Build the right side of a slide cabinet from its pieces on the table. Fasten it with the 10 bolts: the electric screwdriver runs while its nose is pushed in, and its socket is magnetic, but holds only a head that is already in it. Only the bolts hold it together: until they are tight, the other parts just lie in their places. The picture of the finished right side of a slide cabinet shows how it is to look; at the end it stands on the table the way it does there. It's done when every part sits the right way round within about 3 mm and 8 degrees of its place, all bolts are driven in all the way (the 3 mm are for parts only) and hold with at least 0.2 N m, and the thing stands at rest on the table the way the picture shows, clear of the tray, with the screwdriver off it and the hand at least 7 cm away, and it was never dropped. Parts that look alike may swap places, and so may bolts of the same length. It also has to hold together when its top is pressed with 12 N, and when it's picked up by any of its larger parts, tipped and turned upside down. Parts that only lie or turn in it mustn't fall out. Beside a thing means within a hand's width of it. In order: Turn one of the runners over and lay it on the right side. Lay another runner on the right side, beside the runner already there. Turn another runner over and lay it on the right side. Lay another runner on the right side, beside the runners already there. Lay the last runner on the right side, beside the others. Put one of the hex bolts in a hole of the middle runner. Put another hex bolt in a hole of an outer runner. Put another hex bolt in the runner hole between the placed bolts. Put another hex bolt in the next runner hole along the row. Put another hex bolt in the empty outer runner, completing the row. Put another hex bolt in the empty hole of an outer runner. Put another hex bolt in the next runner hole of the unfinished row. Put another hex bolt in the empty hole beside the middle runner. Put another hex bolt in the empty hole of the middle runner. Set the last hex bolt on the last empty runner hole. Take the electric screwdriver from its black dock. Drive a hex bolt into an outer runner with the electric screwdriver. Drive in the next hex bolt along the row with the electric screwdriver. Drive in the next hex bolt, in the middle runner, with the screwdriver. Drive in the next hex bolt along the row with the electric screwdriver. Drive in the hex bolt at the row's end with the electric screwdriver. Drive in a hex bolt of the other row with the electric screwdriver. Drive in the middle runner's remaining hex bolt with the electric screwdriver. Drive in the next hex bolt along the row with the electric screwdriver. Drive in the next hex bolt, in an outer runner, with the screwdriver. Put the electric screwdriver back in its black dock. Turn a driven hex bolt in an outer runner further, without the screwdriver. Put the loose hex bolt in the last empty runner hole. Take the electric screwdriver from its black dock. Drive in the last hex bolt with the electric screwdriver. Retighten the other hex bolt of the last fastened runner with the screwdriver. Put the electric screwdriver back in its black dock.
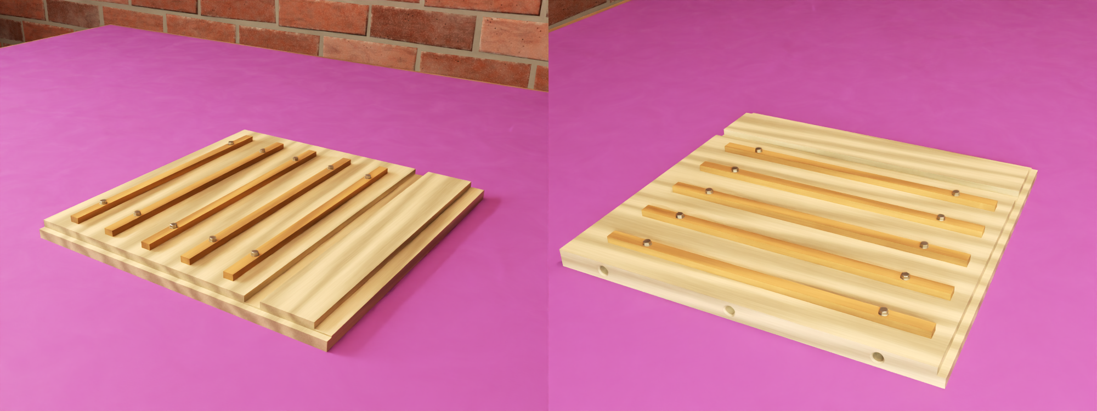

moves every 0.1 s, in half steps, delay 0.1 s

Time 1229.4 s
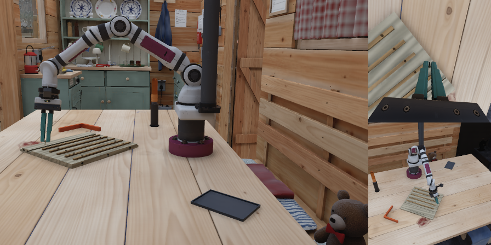C512 R382580532495598479403491478006

R495496542559502508500
R495504542558504507500
R494508540558504507500
R495516533548502504500
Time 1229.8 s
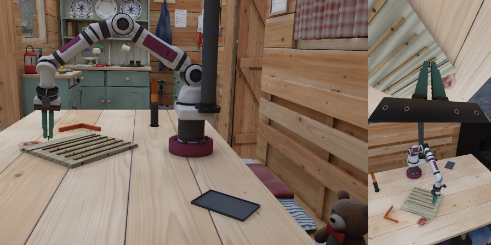C512 R381579540489597520403494476006

R495522527537502503500
R497526517523502503500
R498524510514500502500
R500518504
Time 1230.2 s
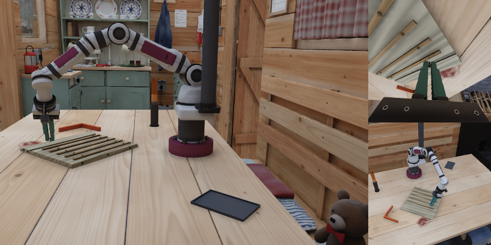C512 R381583546487588545403498477006

R501512502
hold
hold
R500500500
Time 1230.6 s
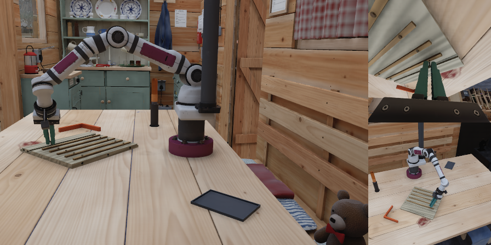C512 R381586547487587547403498476006

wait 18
R500502500
hold
R500502500
R500502500
R502502499
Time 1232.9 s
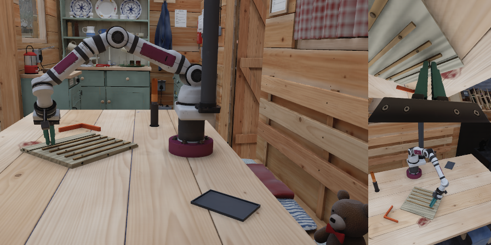C512 R381586547487587547403498477006

R500502500
hold
R500502500
hold
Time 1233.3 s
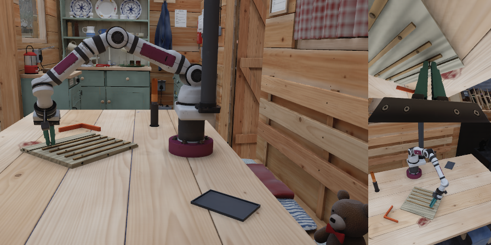C512 R381587547487587547403498477006

R500502500
R500504500
R500504500
R500506500
hold
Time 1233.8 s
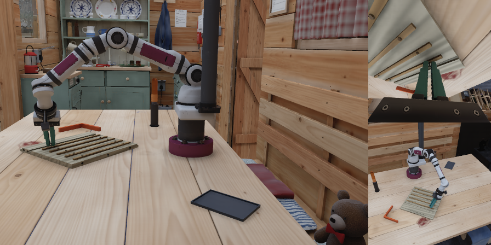C512 R381587547487587547403498477006

hold
hold
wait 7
R499500498500500500514
R499500498500500500507
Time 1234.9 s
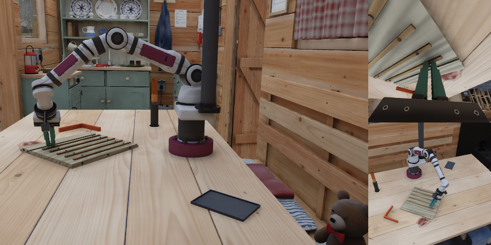C512 R381588547487587547403498476006

hold
hold
hold
hold
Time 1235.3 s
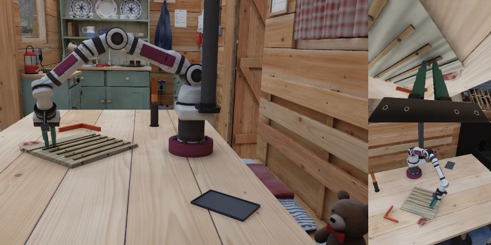C512 R381588547487587547403498476013

hold
hold
hold
hold
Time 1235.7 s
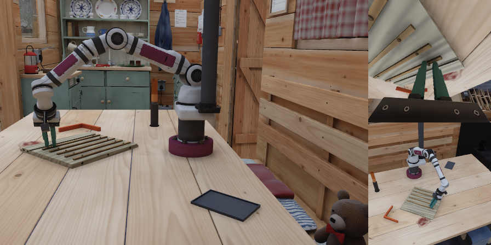C512 R381588547487587547403498476013

hold
hold
hold
hold
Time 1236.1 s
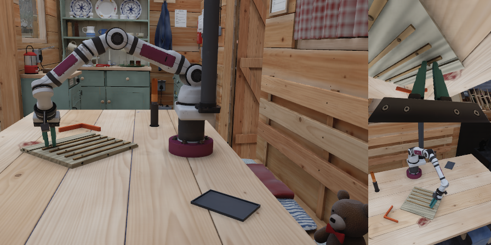C512 R381588547487587547403498476013

hold
hold
hold
hold
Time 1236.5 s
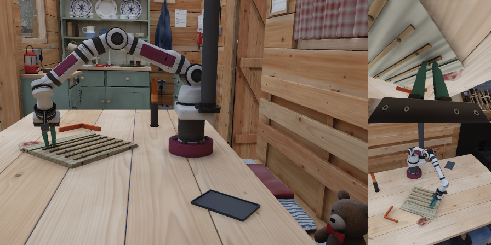C512 R381588547487587547403498476013

hold
hold
hold
hold
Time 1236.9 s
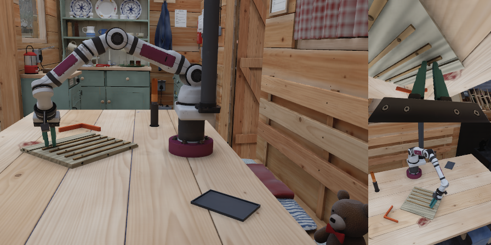C512 R381588547487587547403498476013

hold
hold
hold
hold
